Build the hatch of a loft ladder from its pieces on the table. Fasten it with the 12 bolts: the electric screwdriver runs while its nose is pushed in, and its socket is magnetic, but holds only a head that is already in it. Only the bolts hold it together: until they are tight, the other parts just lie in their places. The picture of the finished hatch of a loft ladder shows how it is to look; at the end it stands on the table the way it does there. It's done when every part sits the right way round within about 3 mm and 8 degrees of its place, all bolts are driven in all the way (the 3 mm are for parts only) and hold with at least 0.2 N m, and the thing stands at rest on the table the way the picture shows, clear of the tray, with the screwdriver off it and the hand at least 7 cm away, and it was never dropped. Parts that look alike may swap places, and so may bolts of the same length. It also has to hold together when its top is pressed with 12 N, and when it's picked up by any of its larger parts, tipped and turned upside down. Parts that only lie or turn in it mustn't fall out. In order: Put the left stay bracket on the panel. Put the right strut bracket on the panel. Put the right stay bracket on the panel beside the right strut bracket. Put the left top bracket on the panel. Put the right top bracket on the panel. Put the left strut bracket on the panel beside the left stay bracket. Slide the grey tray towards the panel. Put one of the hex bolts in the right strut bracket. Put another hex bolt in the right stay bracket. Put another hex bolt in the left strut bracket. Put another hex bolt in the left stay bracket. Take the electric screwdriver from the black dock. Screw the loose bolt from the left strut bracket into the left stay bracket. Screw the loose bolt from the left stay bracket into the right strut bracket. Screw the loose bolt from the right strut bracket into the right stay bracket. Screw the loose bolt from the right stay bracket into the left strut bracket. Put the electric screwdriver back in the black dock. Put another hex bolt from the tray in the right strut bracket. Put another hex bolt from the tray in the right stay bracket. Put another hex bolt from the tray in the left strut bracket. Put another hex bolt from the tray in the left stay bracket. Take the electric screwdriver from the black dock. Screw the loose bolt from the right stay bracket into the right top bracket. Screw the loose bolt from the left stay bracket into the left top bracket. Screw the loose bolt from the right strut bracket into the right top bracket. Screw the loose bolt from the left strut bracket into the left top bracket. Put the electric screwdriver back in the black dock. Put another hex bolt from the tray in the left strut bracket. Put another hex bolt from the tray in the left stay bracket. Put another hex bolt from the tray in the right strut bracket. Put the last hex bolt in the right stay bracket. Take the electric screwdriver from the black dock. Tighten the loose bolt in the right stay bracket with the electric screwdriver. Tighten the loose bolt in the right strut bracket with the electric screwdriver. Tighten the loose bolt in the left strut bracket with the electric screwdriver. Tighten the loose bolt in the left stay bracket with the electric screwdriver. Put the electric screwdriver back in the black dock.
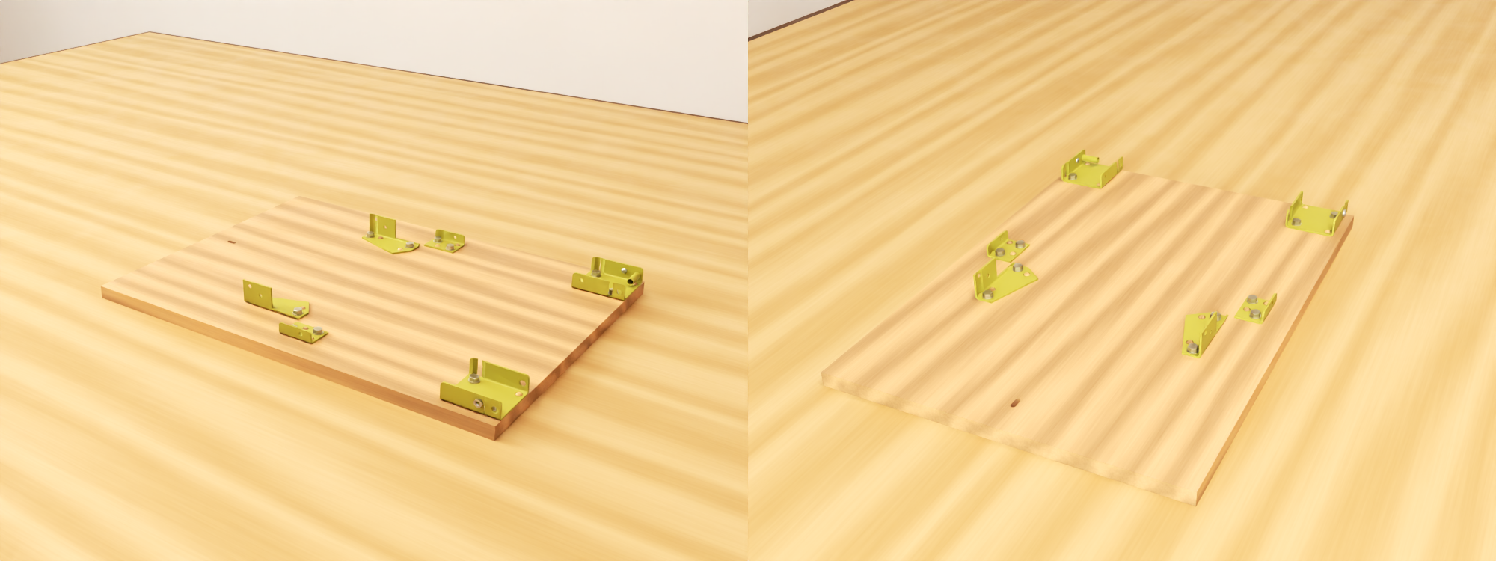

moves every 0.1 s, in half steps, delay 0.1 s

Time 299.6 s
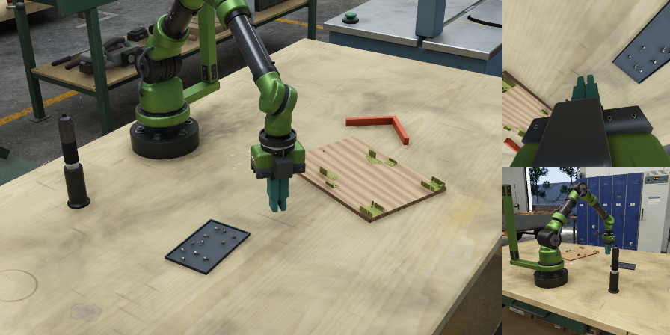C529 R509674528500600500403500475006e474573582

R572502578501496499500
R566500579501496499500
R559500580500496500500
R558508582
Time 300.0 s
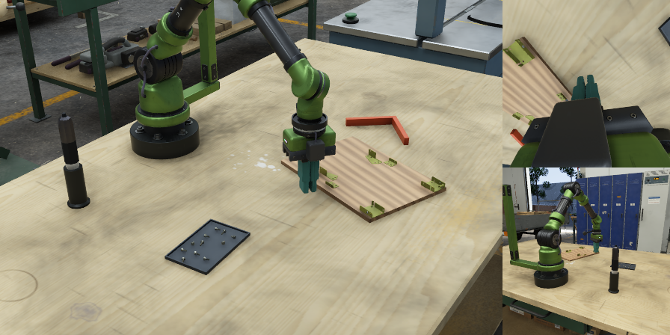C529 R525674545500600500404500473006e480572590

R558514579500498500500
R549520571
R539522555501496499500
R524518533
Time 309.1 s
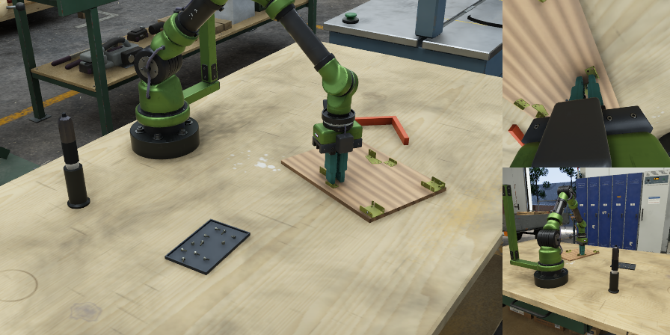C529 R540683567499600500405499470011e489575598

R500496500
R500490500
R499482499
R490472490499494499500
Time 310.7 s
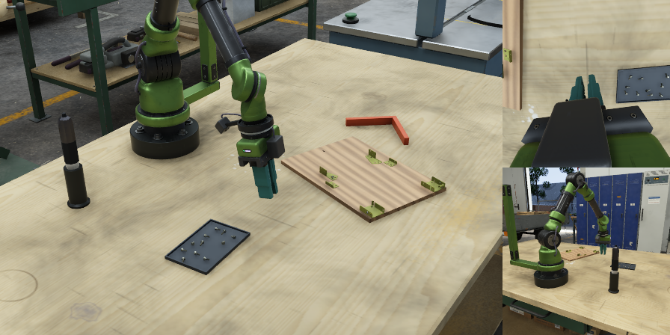C529 R501672534516598492457500410011e459564587

R416514455497456492500e431512460
R426520459497462492500
R440522468498470493500
R461518480500480497500e479514478
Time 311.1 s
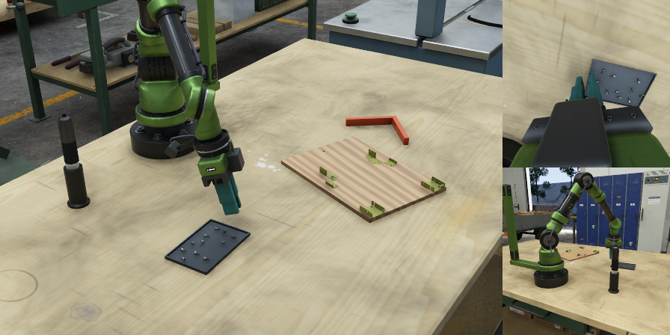C529 R484676525524597496485500401011e445566579

R481510491500490500500
R494504497500496500500
hold
R500500500
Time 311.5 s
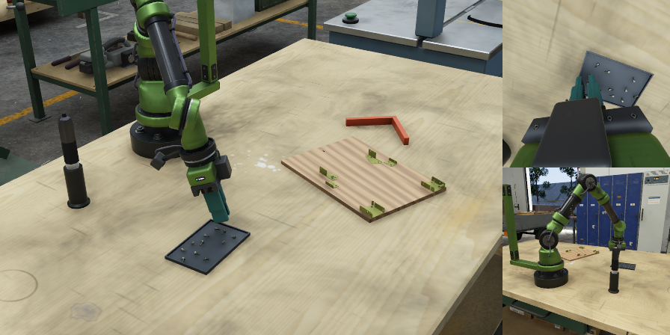C529 R480678523526597498493500400011e442569576

hold
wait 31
R500502500500500494500e500500500
R500502500500500489500
R499504501499500477500e472504495
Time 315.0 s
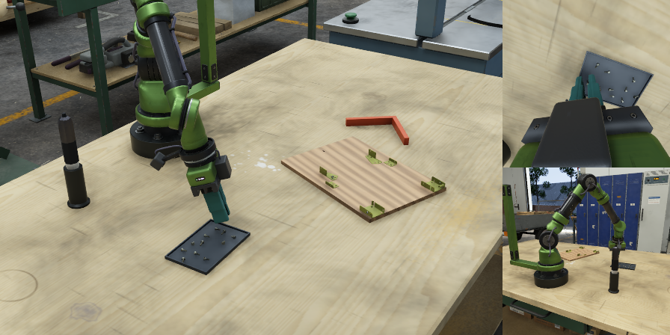C529 R480678523527596498493500400011e442569576

R497508503498502468500e457508490
R497510503496502461500
R497510503497500456500
R497508500497500459500
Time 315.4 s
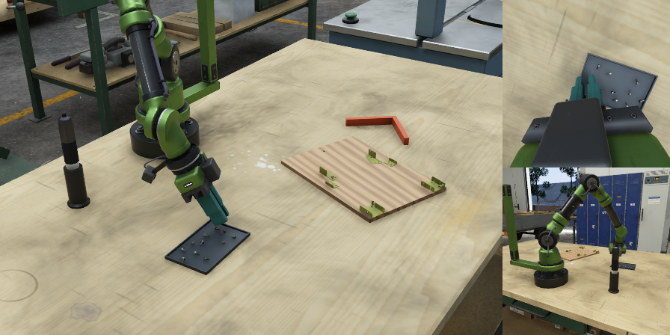C529 R480679524548588496492500400011e435570574

R499508499496500463500
R497508497498500473500
R497510497498500484500
R499508499498500493500e508508488
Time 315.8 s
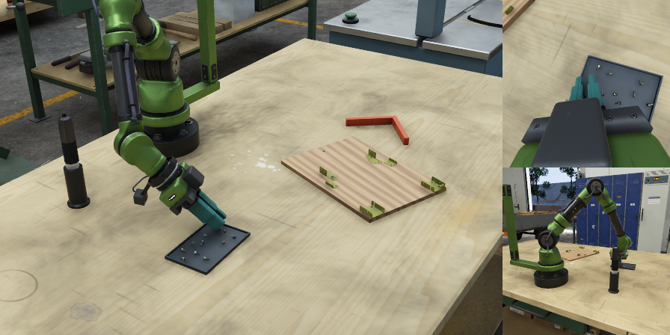C529 R479681523569572494491501400011e432575569

R501508501
Re514502497
hold
R500504500
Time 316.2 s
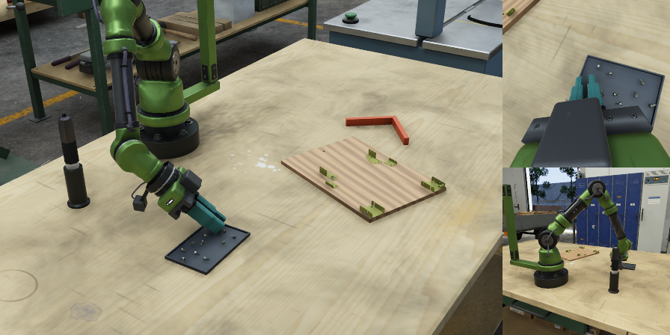C529 R479682523572569494491500400011e434576567

hold
hold
hold
hold
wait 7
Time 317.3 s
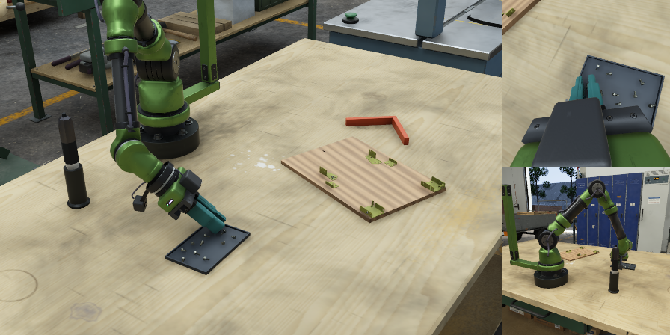C529 R479682523572569494491500400011e434576567

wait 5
R500504500499500501489
hold
R499504501501500501500
hold
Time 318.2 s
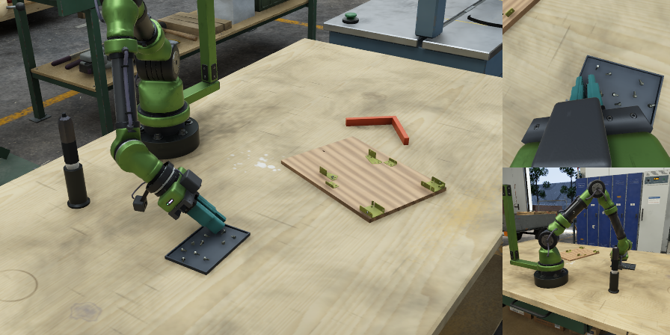C529 R479682523572569493491499400007e434576567

hold
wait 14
R500502503
Re513498501
R501496501
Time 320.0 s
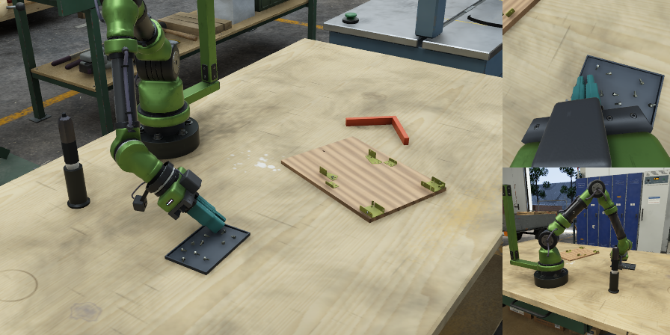C529 R479682523572569493491500400006e434576567

R501490501e517492508
R509480503500500503500
R526468510500498508500
R543462521501496517500
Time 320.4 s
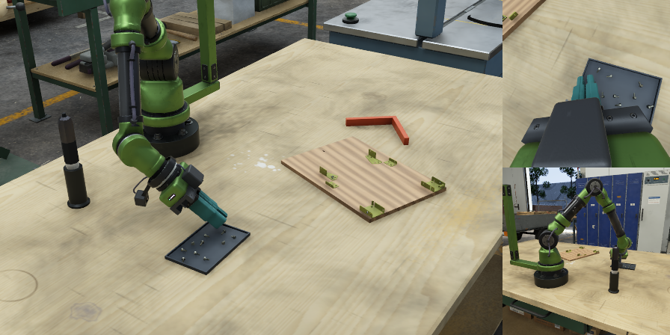C529 R481679524570571494491500400006e438574569

R562466531502496524500
R576476536502496527500
R583486537501496528500
R585494538501496531500
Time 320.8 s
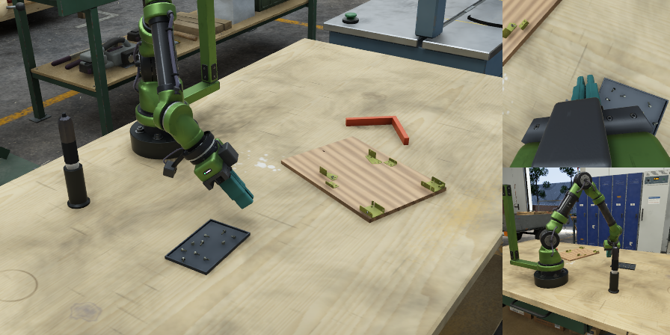C529 R495673531556582497494500400006e449566580

R585498541501496531500
R584502545501496531500
R584504548500496530500
R582506553500496530500
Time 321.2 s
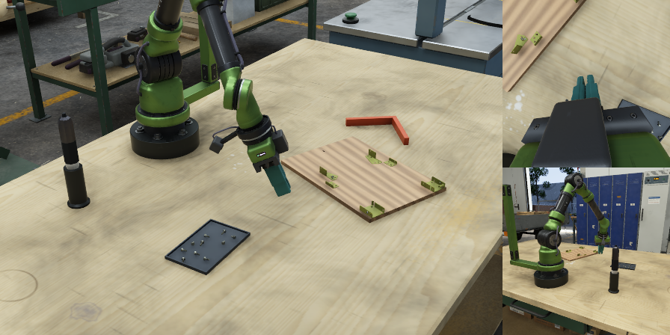C529 R513673540535594499498499400006e463565588

R582506555501496531500
R580506555500496530500
R574514556500496530500
R568522553499496527500
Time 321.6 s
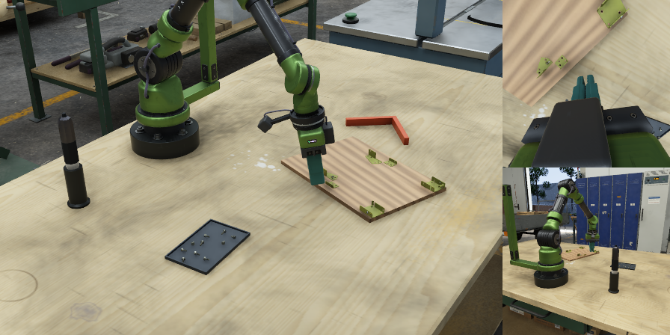C529 R531674552513599499502499400006e479569596

R555526546499496521500
R539522534499498516500
R523514519500500508500
R509506508
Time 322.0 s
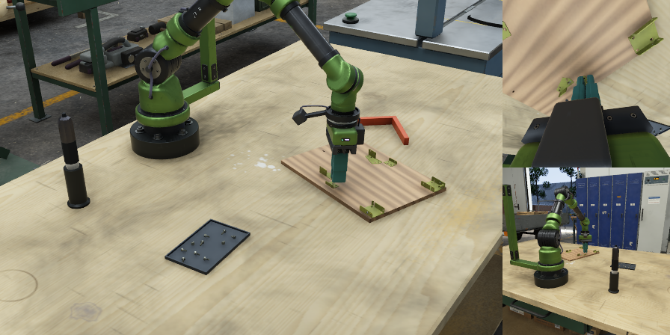C529 R542679561497600499504499400006e493577602

R503502503
R501500501500500500500
hold
hold
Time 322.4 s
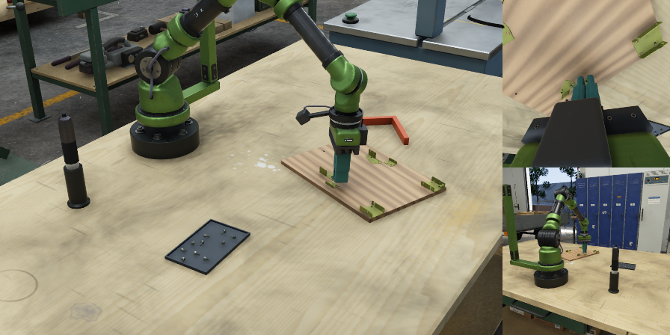C529 R542680561497600499504499400006e494578602

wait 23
R500502500
R500508500
R499512501
R499510501
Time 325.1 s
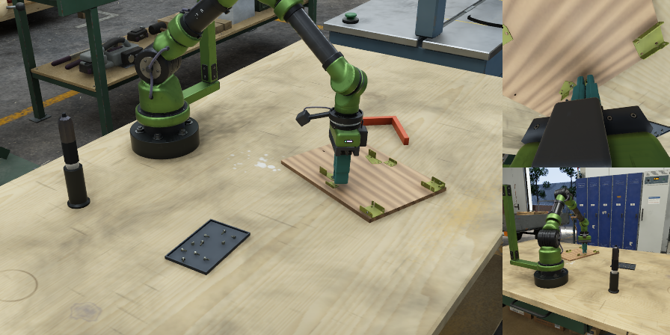C529 R542681561497600499504499400006e494578602

R499508501
R499506501
R500504500
hold
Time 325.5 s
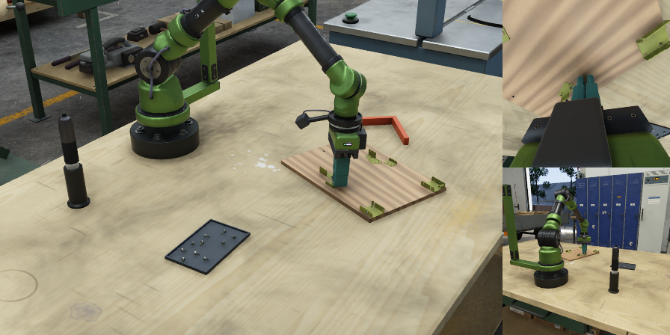C529 R542682562497600499504499400006e495579602

R500502500
R500504500
R500504500
hold
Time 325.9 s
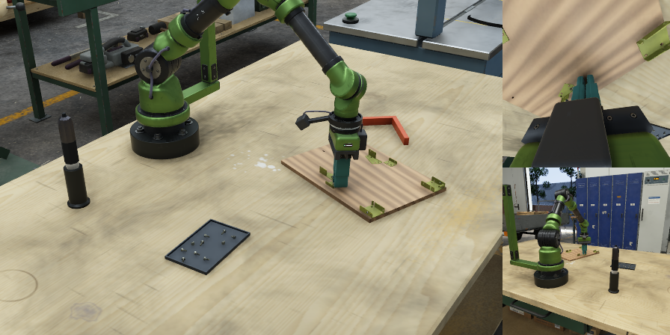C529 R542683562497600499504499400006e495579601

hold
hold
hold
hold
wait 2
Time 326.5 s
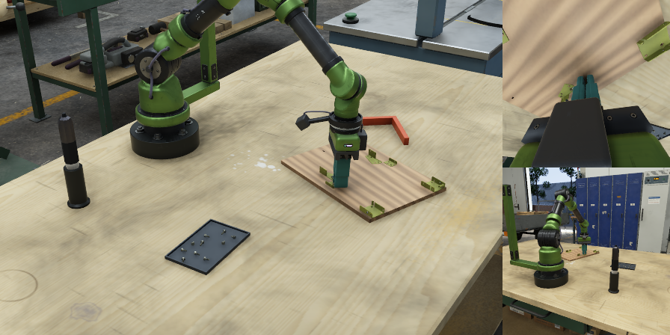C529 R542683562497600499504499400006e495579601

hold
hold
hold
hold
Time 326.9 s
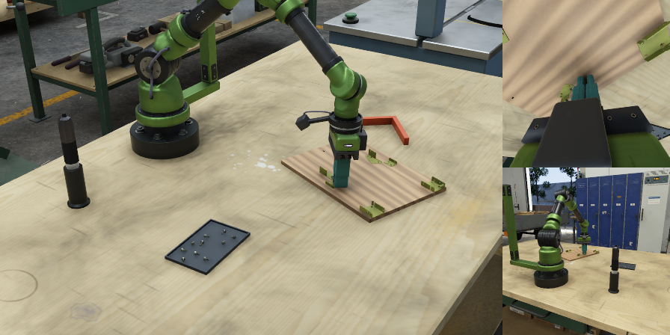C529 R542683562497600499504499400006e495579601

hold
hold
hold
hold
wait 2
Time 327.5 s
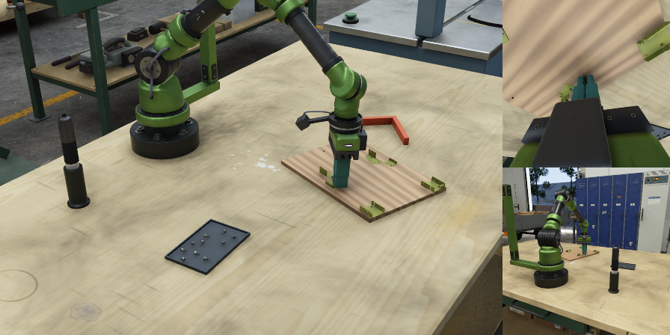C529 R542683562497600499504499400006e495579601

hold
hold
hold
hold
R500502500
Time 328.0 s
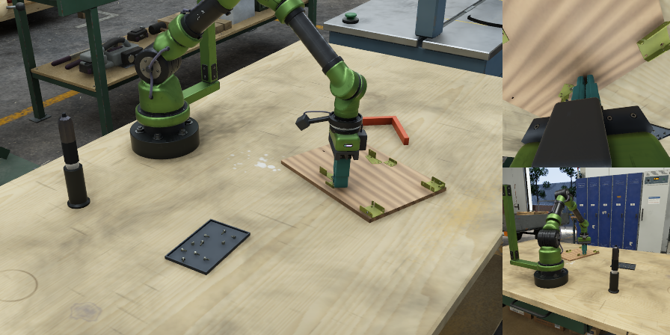C529 R542683562497600499504499400006e495579601

hold
hold
hold
hold
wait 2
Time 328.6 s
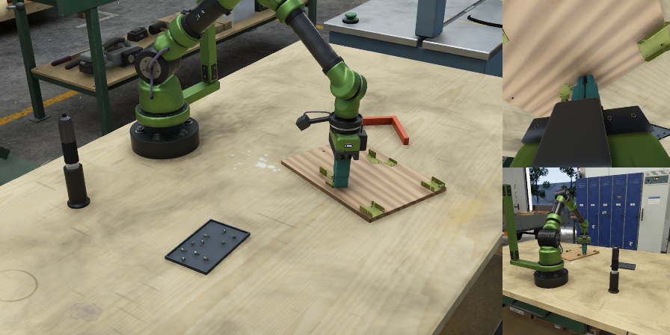C529 R542683562497600499504499400006e495579601

hold
hold
hold
hold
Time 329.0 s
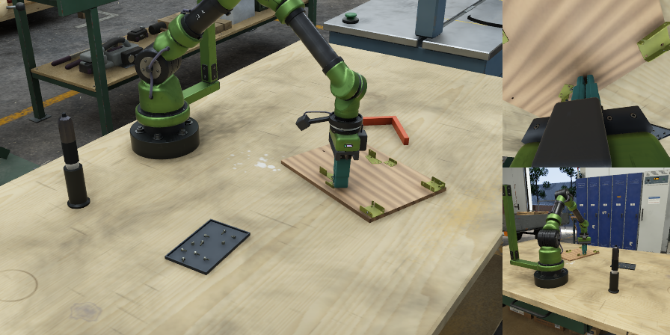C529 R542683562497600499504499400006e495579601

hold
hold
hold
hold
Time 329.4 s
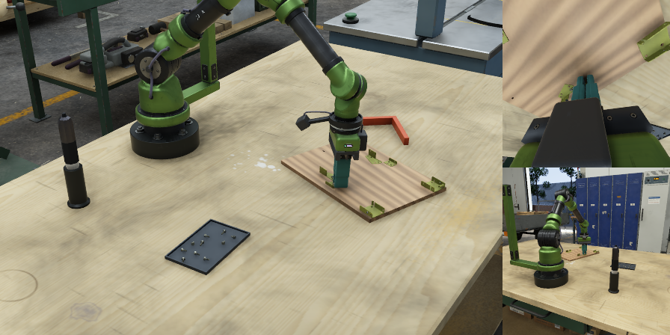C529 R542683562497600499504499400006e495579601

hold
hold
hold
hold
hold
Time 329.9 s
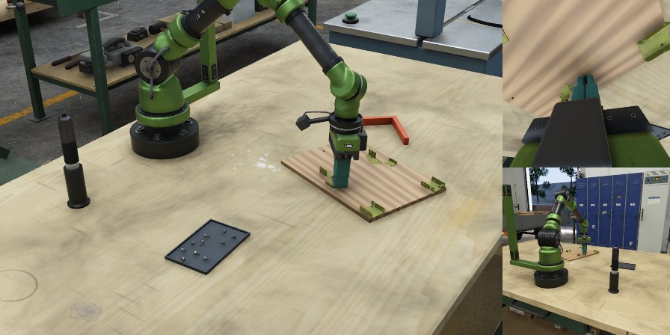C529 R542683562497600499504499400006e495579601

hold
R500500500501500501514
R500500500501500501505
hold
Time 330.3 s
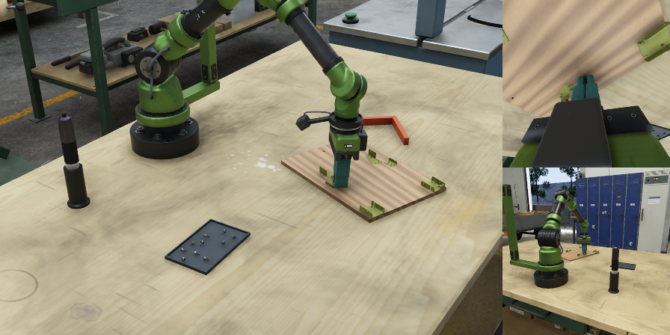C529 R542683562497600500504500400006e495580601

hold
hold
hold
hold
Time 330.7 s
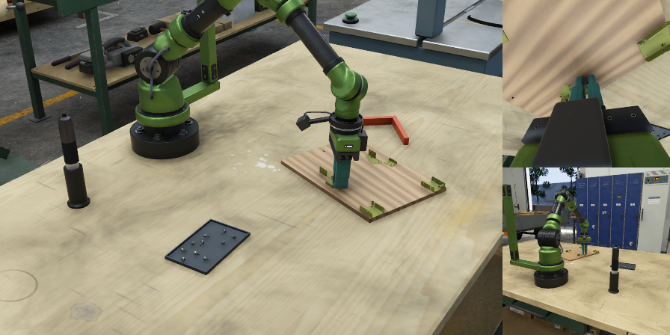C529 R542683562496600500504500400011e495580601

R500498500
R500496500
R500490500
R500480497
R491470486499500499500
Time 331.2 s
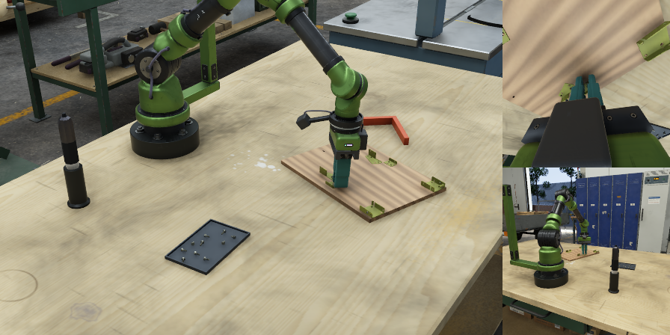C529 R542682562496600500504500400011e495579601

R479466472500500497500
R463468454500502494500
R451474438500502492500
R442482427501502490500
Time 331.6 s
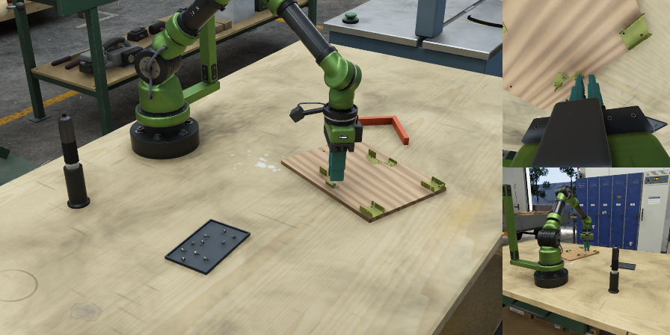C529 R538675556499600499503499400011e490575600

R437490424501502490500e468490467
R432496423500504492500
R430500423500504492500
R427500426500502492500
